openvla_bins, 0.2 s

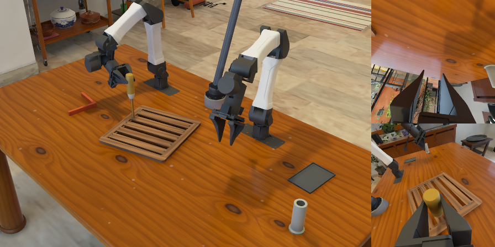R -225 -176 1843, 58 72 -39, -78 35 -51, 31. L 137 58 1547, -30 96 2, 85 27 -46, 40. Camera 1026, -2 -84 -54

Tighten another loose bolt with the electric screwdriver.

128 128 128 128 128 128 72 128 128 128 128 128 128 138
